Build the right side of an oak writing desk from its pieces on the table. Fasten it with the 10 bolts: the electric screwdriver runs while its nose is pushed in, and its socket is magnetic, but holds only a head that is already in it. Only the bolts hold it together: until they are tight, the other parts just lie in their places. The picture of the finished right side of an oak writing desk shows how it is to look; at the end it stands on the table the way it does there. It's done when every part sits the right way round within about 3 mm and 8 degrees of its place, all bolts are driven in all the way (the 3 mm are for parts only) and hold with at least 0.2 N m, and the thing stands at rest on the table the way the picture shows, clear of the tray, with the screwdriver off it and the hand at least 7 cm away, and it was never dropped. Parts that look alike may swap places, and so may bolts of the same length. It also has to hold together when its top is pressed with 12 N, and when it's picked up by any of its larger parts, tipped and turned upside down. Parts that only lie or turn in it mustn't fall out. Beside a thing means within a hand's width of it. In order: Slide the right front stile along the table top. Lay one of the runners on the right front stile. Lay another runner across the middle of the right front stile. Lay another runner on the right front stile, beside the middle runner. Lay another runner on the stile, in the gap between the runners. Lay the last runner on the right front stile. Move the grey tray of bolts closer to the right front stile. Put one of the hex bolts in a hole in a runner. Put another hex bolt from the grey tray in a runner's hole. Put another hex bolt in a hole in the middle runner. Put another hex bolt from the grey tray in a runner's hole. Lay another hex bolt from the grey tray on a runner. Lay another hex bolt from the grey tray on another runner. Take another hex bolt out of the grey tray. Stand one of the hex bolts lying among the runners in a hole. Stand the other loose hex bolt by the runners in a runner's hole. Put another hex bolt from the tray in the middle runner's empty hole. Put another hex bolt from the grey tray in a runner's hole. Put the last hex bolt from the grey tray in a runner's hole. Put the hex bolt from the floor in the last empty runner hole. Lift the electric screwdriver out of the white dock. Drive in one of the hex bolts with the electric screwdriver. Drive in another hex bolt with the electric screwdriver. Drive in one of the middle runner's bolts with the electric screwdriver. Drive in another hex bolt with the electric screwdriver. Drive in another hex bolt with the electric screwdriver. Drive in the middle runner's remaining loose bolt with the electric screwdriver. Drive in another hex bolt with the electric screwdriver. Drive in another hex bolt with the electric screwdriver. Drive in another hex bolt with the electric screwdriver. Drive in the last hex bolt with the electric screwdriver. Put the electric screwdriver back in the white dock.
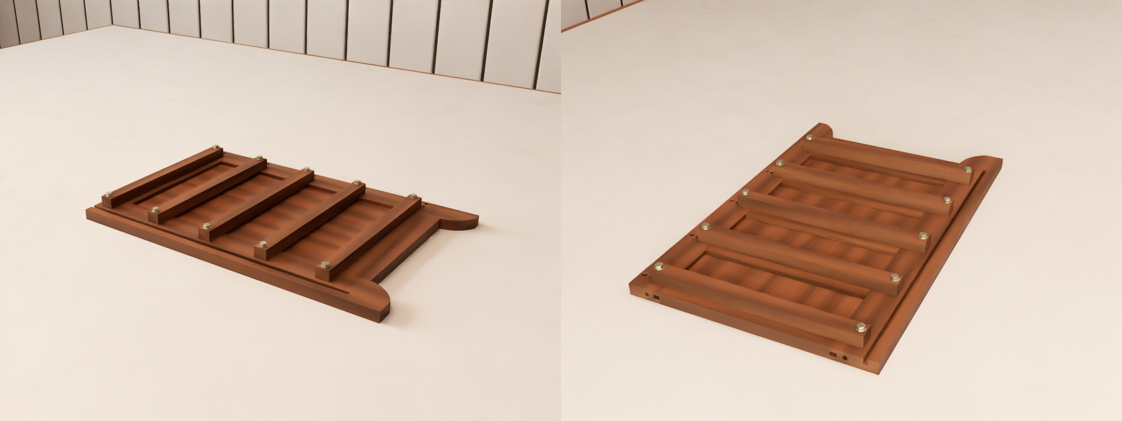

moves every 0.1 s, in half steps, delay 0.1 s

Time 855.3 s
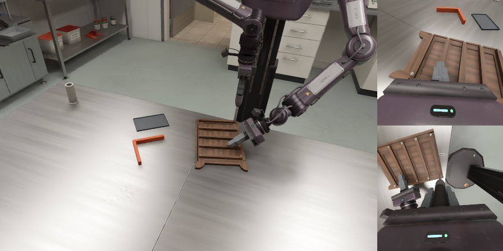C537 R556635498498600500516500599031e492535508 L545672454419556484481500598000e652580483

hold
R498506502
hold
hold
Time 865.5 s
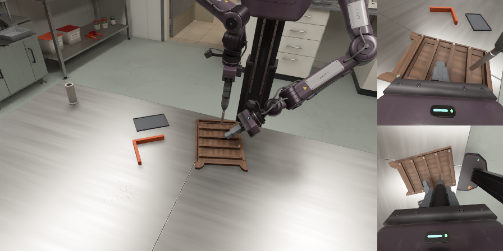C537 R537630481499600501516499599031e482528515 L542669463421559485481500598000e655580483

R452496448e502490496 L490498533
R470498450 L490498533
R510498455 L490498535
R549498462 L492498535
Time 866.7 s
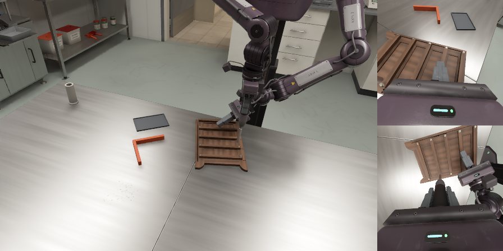C537 R554630454499600501516499599031e506529499 L535670483421559485481500598000e652585489

R498502502 L502516502
R498502502 L506518503
R498502502 L507520505
L511524505
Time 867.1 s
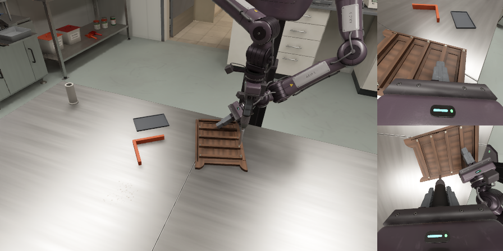C537 R555631454499600501516500599031e507530499 L535672484420558485481500598000e651586490

L512526503
hold
hold
hold
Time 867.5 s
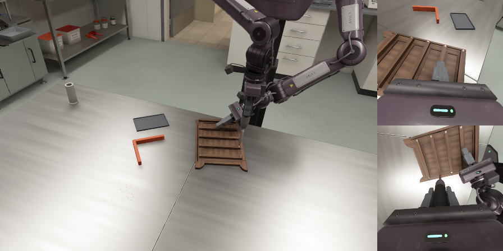C537 R555631454499600501516500599031e507530499 L535672484419556485481500598000e651586490

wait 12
R500498502
R500500502
R500502502
R498504502
R498506502
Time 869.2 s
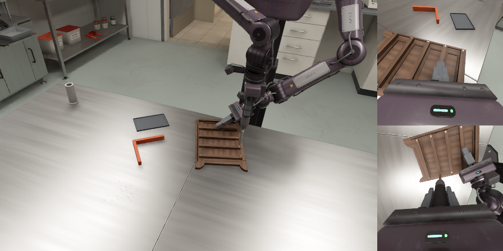C537 R555632454499600501516500599031e508531499 L535672484419556485481500598000e651586490

R500508502
R500508502
R500510502
hold
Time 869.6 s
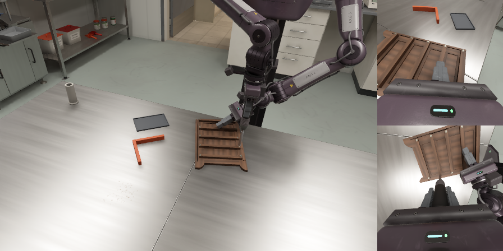C537 R555633454498600500516500599031e508531499 L535672484419556485481500598000e651586490

R500508502
hold
R500506502
hold
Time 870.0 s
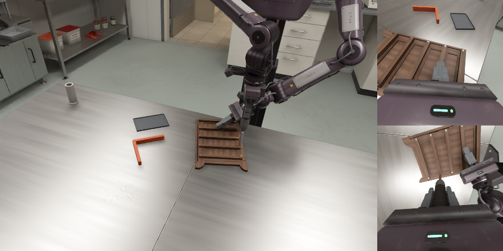C537 R555634453499600501516500599031e508532499 L535672484419556485481500598000e651586490

R500506502
hold
R500506504
hold
